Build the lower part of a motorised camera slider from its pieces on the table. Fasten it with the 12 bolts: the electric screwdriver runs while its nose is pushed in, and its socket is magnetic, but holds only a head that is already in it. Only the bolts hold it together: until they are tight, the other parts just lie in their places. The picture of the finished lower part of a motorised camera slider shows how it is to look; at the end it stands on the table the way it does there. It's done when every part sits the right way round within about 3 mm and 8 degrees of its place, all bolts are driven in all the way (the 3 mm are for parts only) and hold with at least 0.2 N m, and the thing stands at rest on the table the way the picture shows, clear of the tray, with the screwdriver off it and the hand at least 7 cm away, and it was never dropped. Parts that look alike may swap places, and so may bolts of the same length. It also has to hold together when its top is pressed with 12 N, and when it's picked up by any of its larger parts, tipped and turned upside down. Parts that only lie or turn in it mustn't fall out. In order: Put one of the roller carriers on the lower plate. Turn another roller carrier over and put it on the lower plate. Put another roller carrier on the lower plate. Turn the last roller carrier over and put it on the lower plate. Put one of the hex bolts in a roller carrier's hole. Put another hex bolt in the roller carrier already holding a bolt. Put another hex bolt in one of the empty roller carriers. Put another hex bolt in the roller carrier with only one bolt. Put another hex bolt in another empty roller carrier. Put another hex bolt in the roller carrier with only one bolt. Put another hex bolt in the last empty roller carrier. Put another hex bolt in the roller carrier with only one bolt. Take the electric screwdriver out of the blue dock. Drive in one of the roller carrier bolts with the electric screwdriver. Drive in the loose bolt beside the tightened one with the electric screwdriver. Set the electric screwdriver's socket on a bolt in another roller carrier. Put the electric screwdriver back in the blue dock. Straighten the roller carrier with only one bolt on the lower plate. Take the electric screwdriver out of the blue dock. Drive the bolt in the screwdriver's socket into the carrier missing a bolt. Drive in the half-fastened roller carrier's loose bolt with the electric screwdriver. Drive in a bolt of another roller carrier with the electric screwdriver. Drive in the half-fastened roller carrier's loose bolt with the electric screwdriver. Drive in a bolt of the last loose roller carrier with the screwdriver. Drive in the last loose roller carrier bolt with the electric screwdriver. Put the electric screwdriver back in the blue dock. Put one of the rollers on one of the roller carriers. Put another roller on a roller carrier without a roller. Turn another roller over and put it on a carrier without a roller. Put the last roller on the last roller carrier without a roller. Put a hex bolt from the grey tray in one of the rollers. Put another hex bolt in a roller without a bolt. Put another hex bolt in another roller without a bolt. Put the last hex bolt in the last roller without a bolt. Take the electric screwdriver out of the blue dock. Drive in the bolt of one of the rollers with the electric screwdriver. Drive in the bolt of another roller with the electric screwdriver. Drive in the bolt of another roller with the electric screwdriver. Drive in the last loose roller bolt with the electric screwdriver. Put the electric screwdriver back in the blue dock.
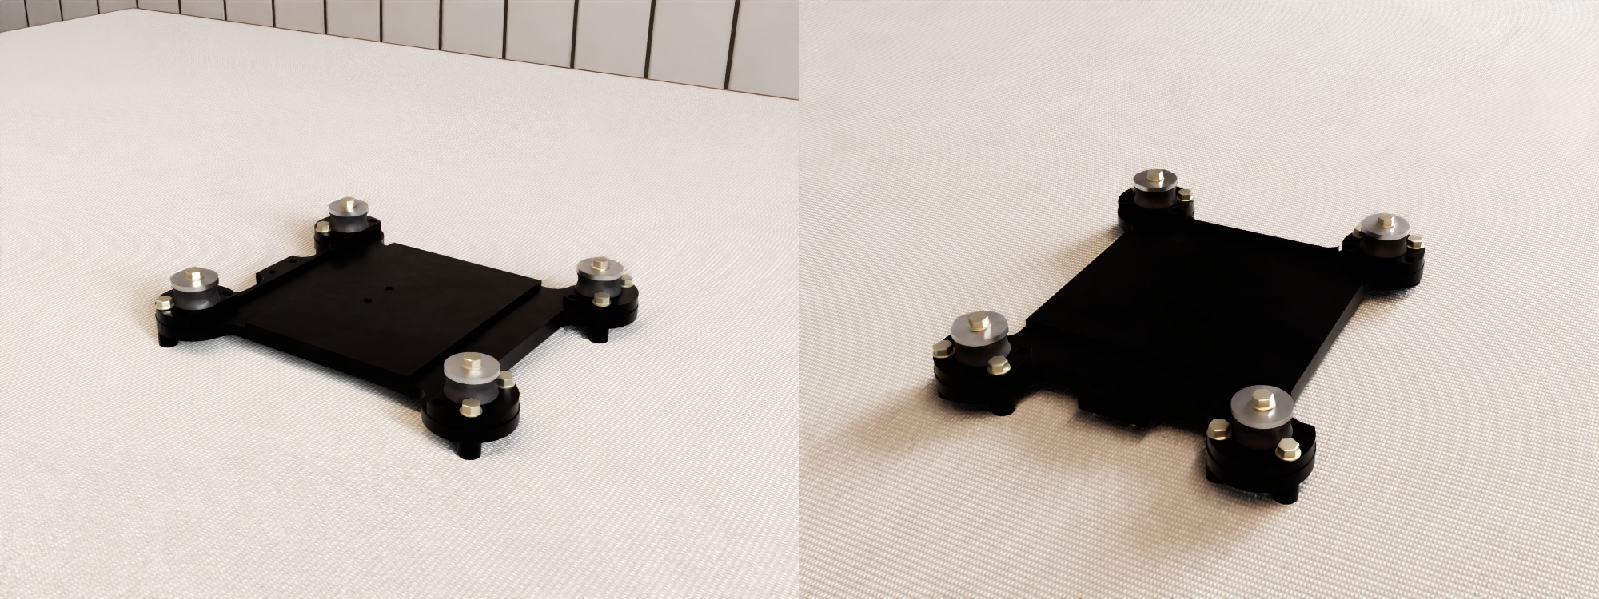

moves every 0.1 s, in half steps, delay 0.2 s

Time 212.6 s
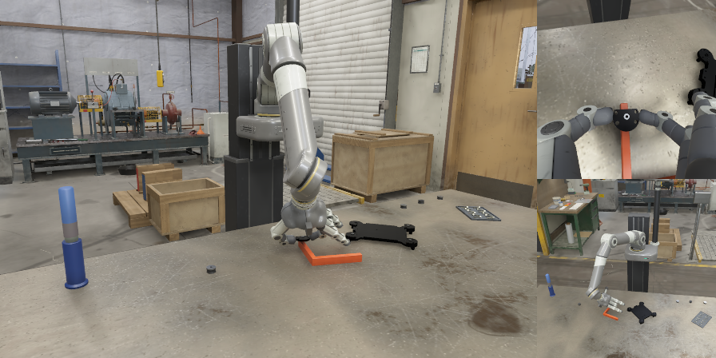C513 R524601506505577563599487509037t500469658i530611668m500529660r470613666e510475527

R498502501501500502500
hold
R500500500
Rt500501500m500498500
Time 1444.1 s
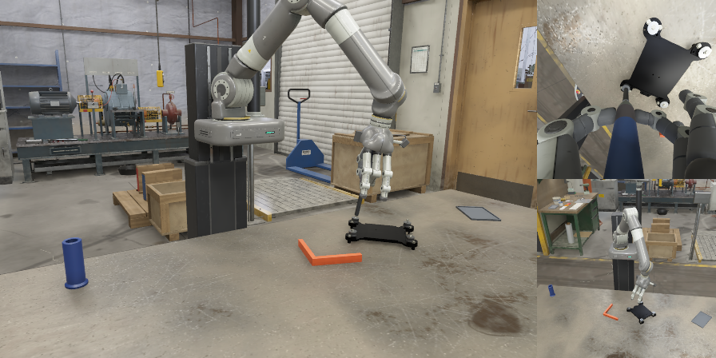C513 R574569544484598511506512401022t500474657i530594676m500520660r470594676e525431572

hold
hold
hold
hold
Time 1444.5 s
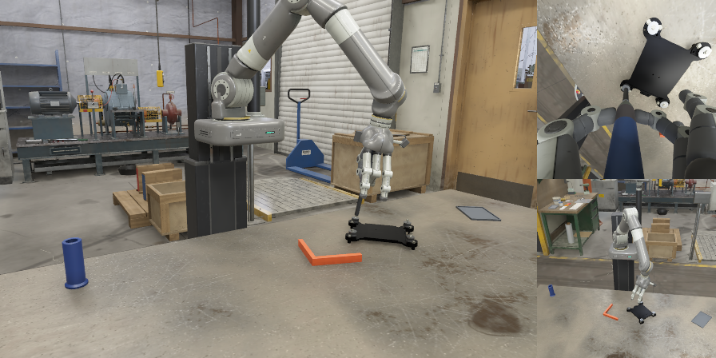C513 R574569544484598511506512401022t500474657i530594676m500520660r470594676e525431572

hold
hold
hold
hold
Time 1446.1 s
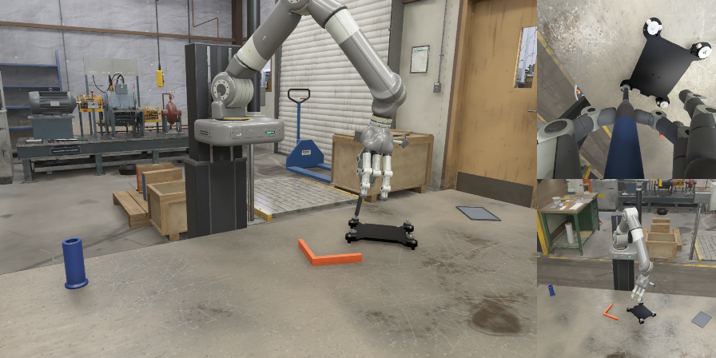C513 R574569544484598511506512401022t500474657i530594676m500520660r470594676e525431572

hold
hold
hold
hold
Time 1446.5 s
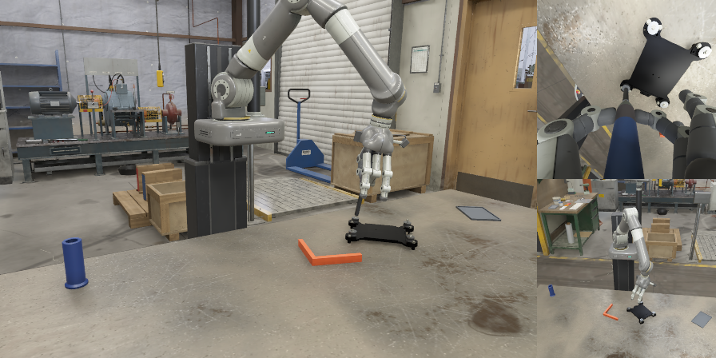C513 R574569544484598511506512401022t500474657i530594676m500520660r470594676e525431572

hold
hold
hold
hold
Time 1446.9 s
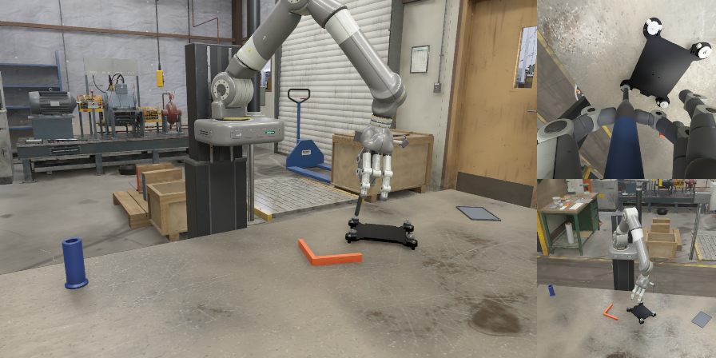C513 R574569544484598511506512401022t500474657i530594676m500520660r470594676e525431572

hold
hold
hold
hold
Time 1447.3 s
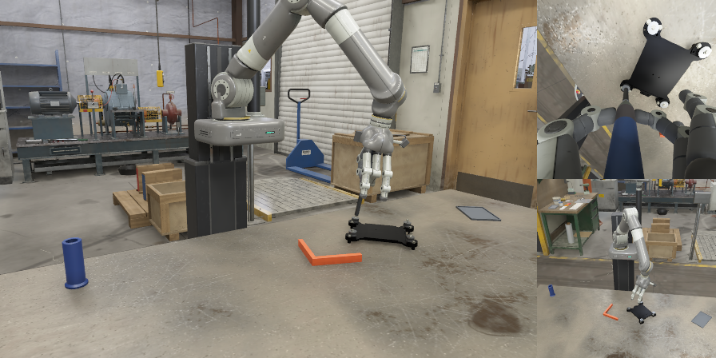C513 R574569544484598511506512401022t500474657i530594676m500520660r470594676e525431572

hold
hold
hold
hold
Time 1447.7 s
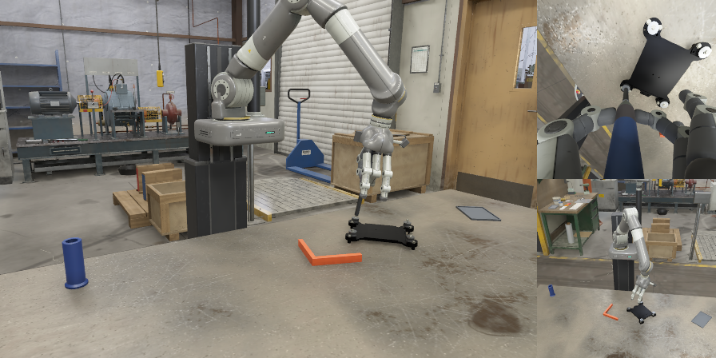C513 R574569544484598511506512401022t500474657i530594676m500520660r470594676e525431572

hold
hold
hold
hold
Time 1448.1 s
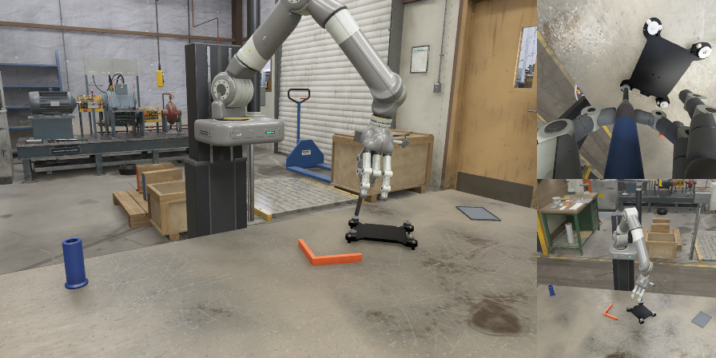C513 R574569544484598511506512401022t500474657i530594676m500520660r470594676e525431572

hold
hold
hold
hold
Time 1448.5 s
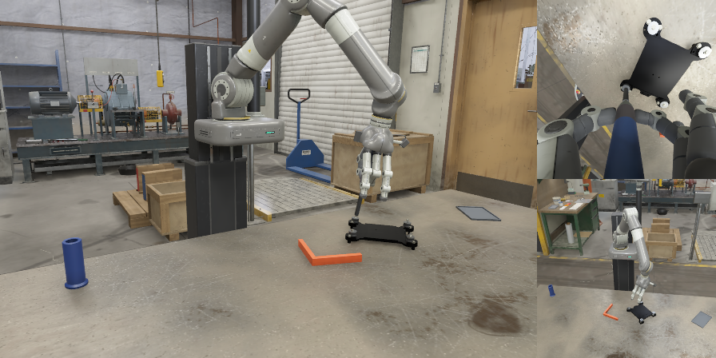C513 R574569544484598511506512401022t500474657i530594676m500520660r470594676e525431572

hold
hold
hold
hold
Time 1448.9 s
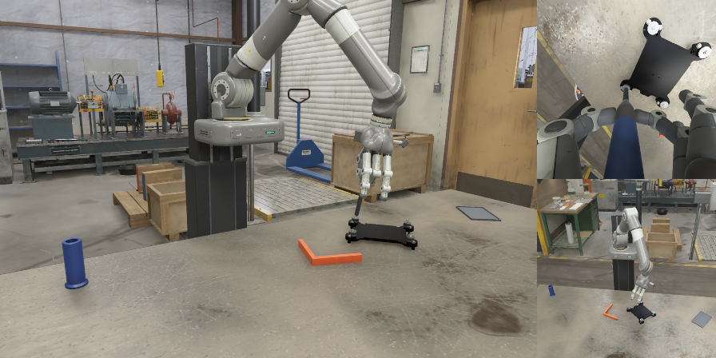C513 R574569544484598511506512401022t500474657i530594676m500520660r470594676e525431572

hold
hold
hold
hold
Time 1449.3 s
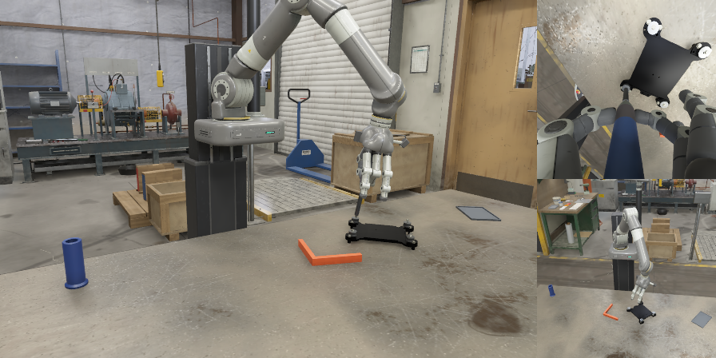C513 R574569544484598511506512401022t500474657i530594676m500520660r470594676e525431572

hold
hold
hold
hold
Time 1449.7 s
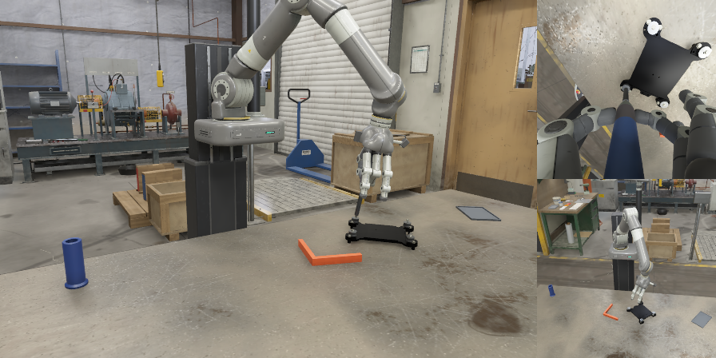C513 R574569544484598511506512401022t500474657i530594676m500520660r470594676e525431572

hold
hold
hold
hold
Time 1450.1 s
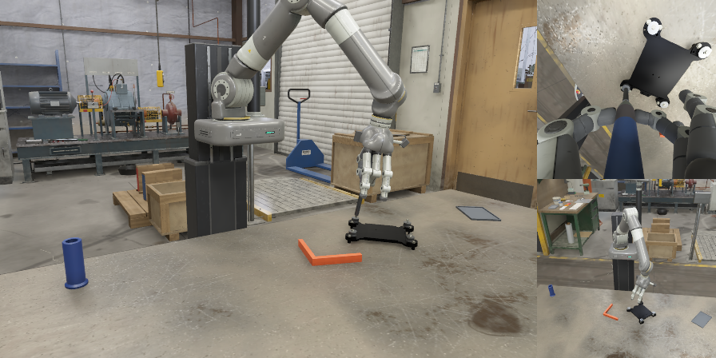C513 R574569544484598511506512401022t500474657i530594676m500520660r470594676e525431572

R498500501499502498500
R495502504497502497500
R494500505496500495500
R494500505498500494500
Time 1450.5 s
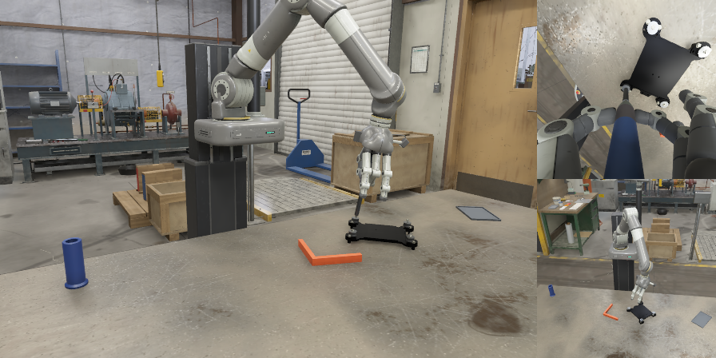C513 R574569544485598510505511401022t500474657i530594676m500520660r470594676e525430572

R495502504498500494500
R494500502496500495500
R493500504496500495500
R494498502
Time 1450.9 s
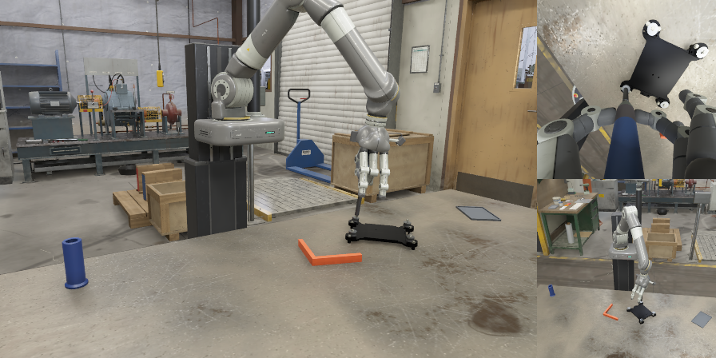C513 R573569546489599508505508400022t500474657i530594676m500520660r470594676e522428574

R493498504497500497500
R493498504496500495500
R495496504496500495500
R495496504498500494500
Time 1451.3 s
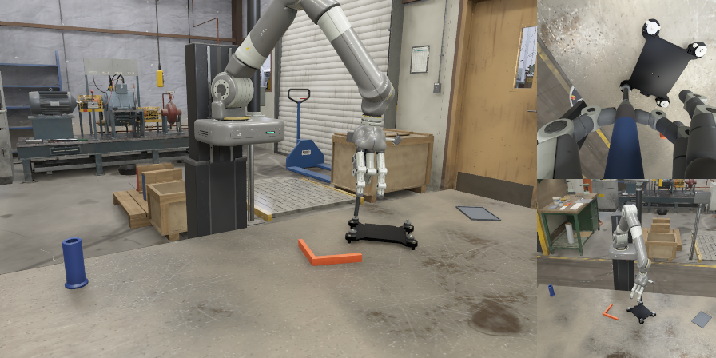C513 R571569546492600505506506400023t500474657i530594676m500520660r470594676e521425576

R495498504499500496500
R494498502497500497500
R495498504496500495500
R494498505498500494500
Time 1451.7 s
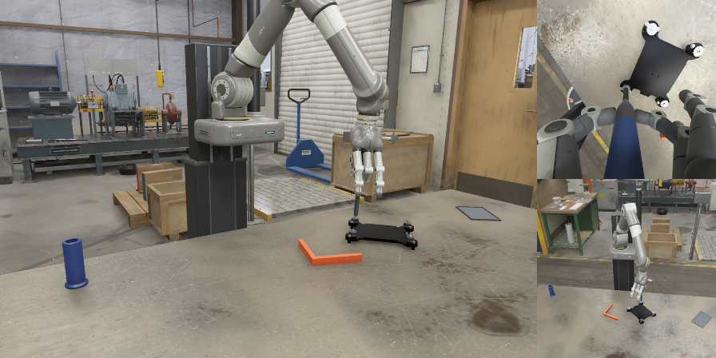C513 R570569547495600503506504400022t500474657i530594676m500520660r470594676e519424576

R494496505498500494500
R494498502
R498498501499500498500
hold
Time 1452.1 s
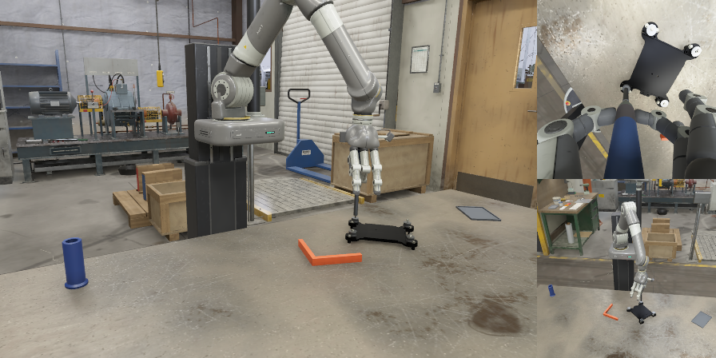C513 R569569548499600501506501400023t500474657i530594676m500520660r470594676e517422578

hold
hold
hold
hold
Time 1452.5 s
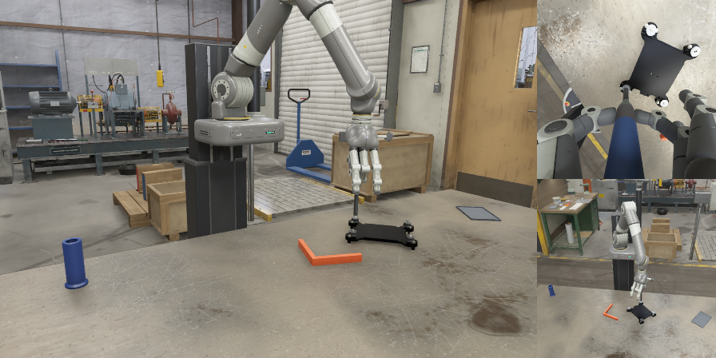C513 R569569548499600501506501400022t500474657i530594676m500520660r470594676e517422578

hold
Rm500475485
hold
hold
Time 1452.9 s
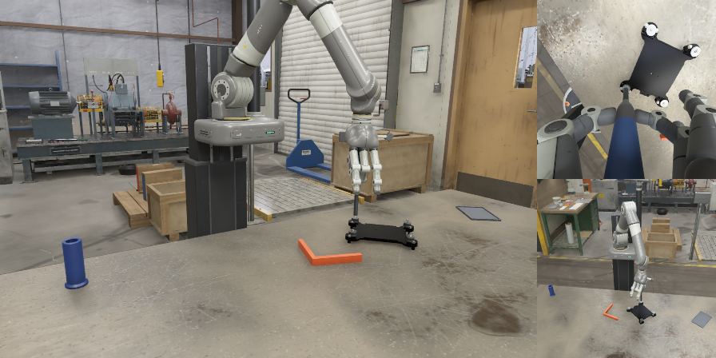C513 R569569548499600501506501400022t500474657i530594676m500520660r470594676e517422578

hold
hold
hold
hold
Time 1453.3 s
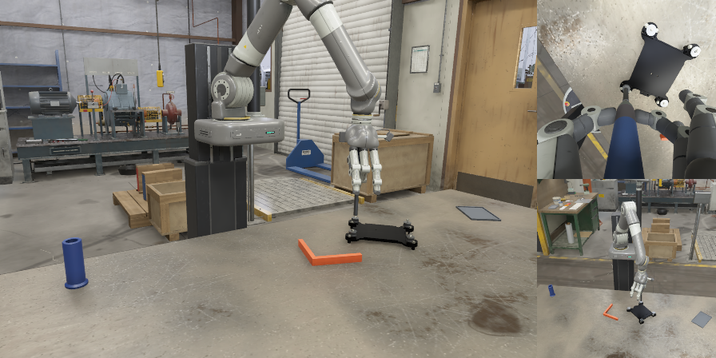C513 R569569548499600501506501400022t500474657i530594676m500520660r470594676e517422578

hold
hold
hold
hold
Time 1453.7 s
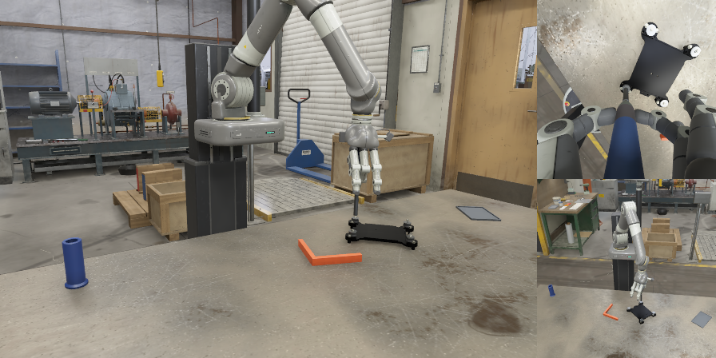C513 R569569548499600501506501400022t500474657i530594676m500520660r470594676e517422578

hold
hold
hold
hold
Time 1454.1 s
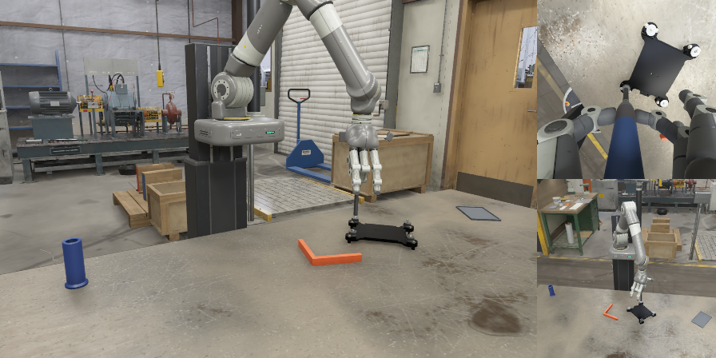C513 R569569548499600501506501400022t500474657i530594676m500520660r470594676e517422578

hold
hold
hold
hold
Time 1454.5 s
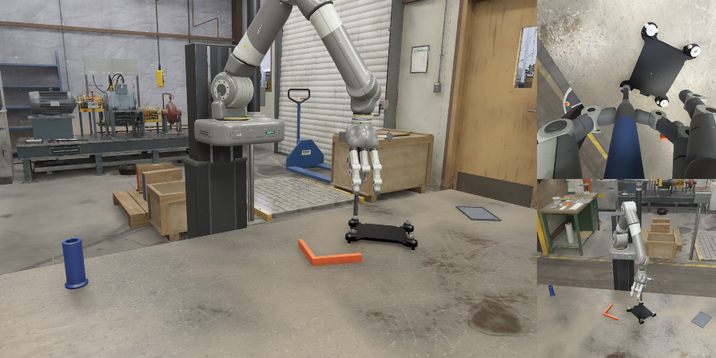C513 R569569548499600501506501400022t500474657i530594676m500520660r470594676e517422578

hold
hold
hold
hold
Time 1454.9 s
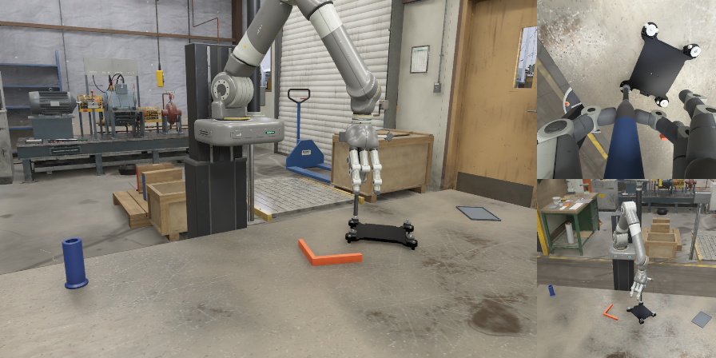C513 R569569548499600501506501400022t500474657i530594676m500520660r470594676e517422578

hold
hold
hold
hold
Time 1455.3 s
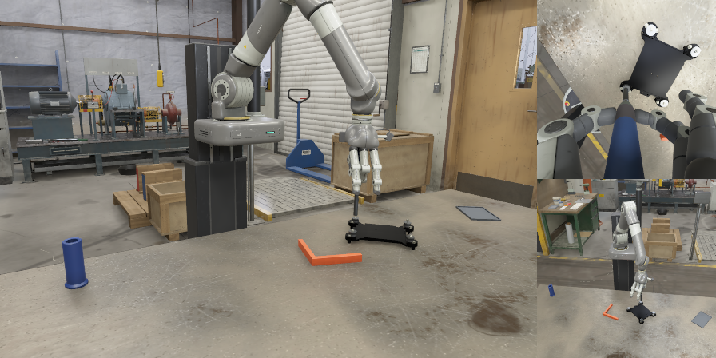C513 R569569548499600501506501400022t500474657i530594676m500520660r470594676e517422578

hold
hold
hold
hold
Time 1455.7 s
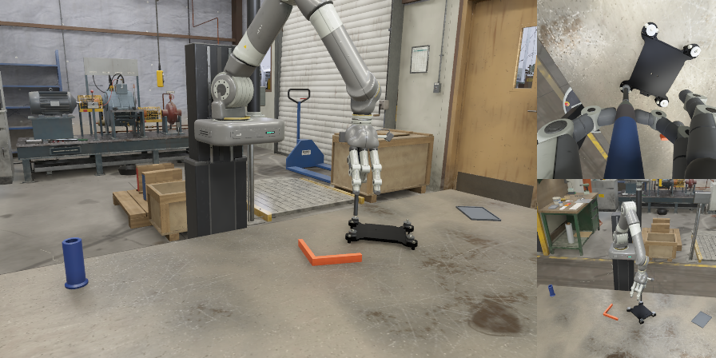C513 R569569548499600501506501400022t500474657i530594676m500520660r470594676e517422578

hold
hold
hold
hold
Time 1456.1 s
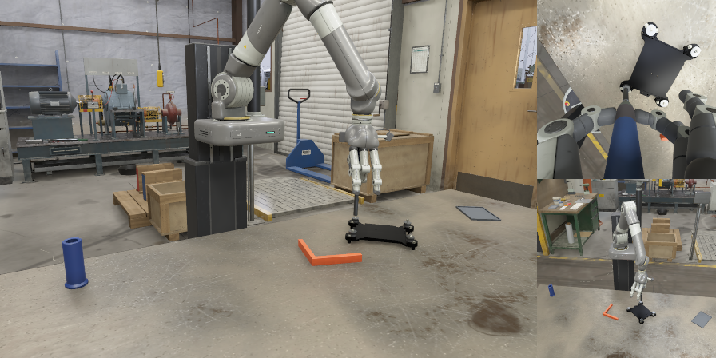C513 R569569548499600501506501400022t500474657i530594676m500520660r470594676e517422578

hold
hold
hold
hold
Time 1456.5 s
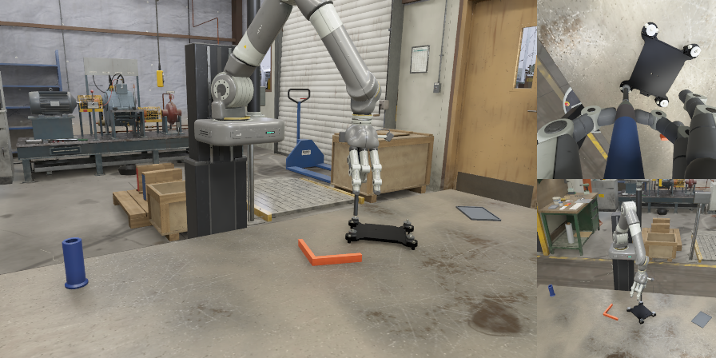C513 R569569548499600501506501400022t500474657i530594676m500520660r470594676e517422578

hold
hold
hold
hold
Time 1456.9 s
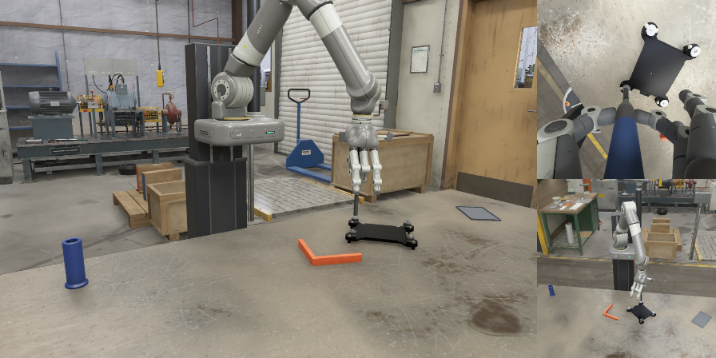C513 R569569548499600501506501400022t500474657i530594676m500520660r470594676e517422578

hold
hold
hold
hold
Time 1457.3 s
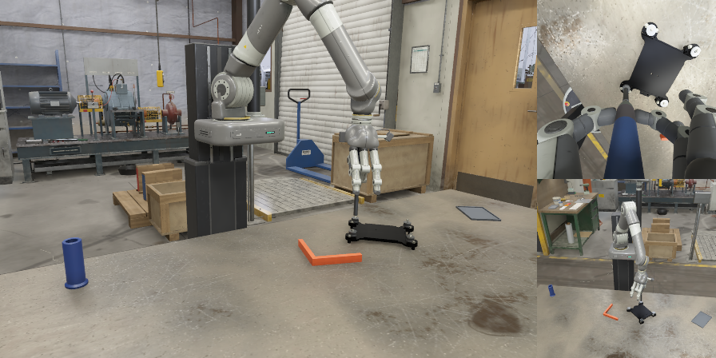C513 R569569548499600501506501400022t500474657i530594676m500520660r470594676e517422578

hold
hold
hold
hold
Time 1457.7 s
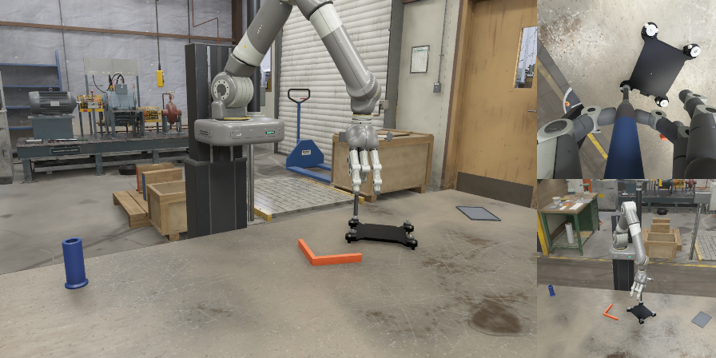C513 R569569548499600501506501400022t500474657i530594676m500520660r470594676e517422578

hold
hold
hold
hold
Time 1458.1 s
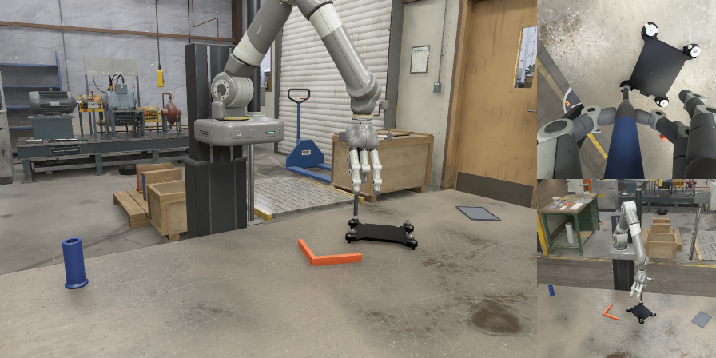C513 R569569548499600501506501400022t500474657i530594676m500520660r470594676e517422578

hold
hold
hold
hold
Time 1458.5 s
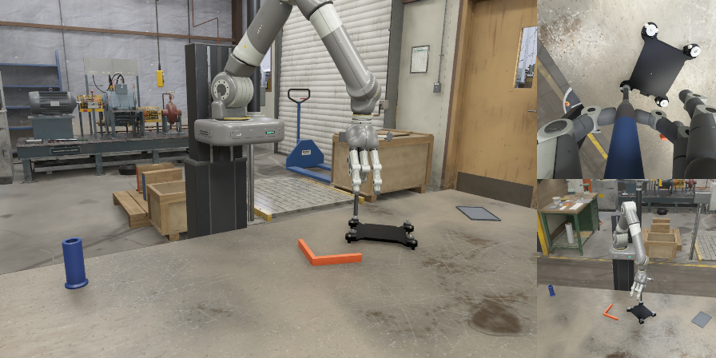C513 R569569548499600501506501400022t500474657i530594676m500520660r470594676e517422578

hold
R499498498
hold
hold
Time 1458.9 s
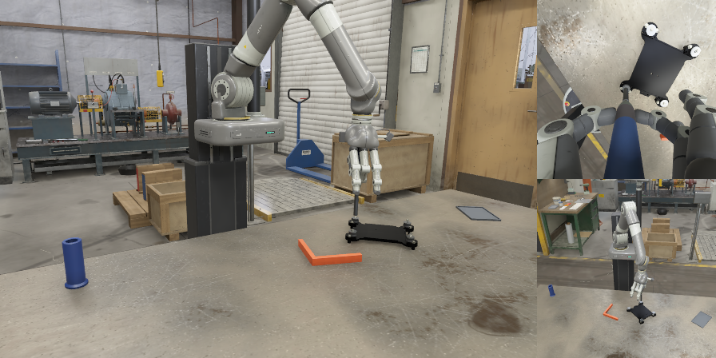C513 R569569548499600501506501400022t500474657i530594676m500520660r470594676e517422578

hold
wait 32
R499502498
R499506498
Rt500515493
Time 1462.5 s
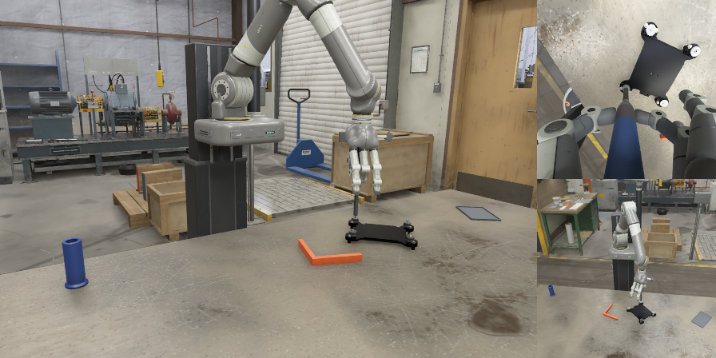C513 R569569547499600501506501400022t500474657i530594676m500520660r470594676e517422578

R498506501
hold
hold
R500506500
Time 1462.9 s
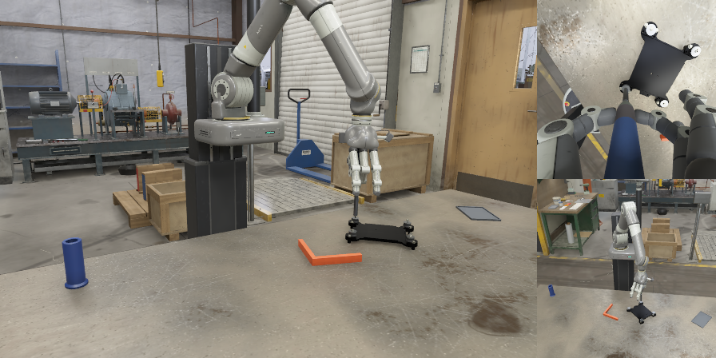C513 R569569548499600501506501400022t500474657i530594676m500520660r470594676e517422578

hold
hold
R497506500
hold
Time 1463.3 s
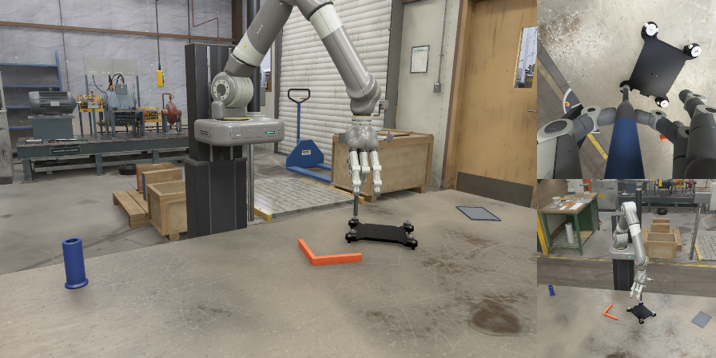C513 R569569548499600501506501400022t500474657i530594676m500520660r470594676e517422578

R500506500
R500506500
hold
R498506501
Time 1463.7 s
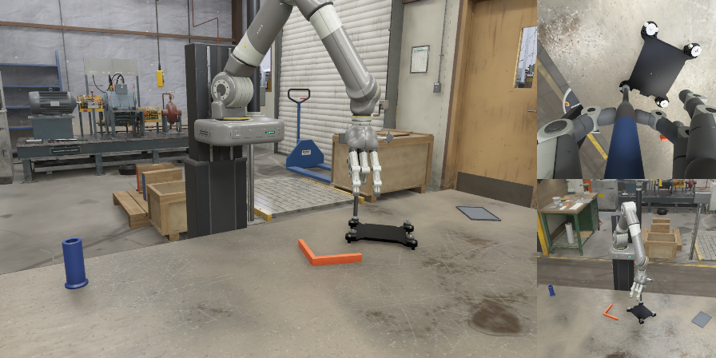C513 R569570547499600501506501400022t500474657i530594676m500520660r470594676e517422578

hold
R500506500
R500506500
hold
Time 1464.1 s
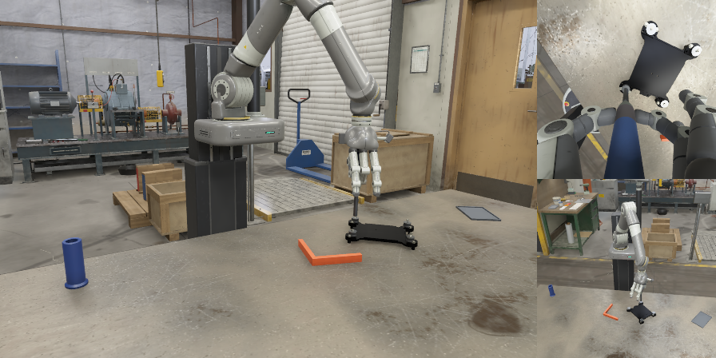C513 R569570547499600501506501400022t500474657i530594676m500520660r470594676e517422578

hold
hold
hold
R498506501
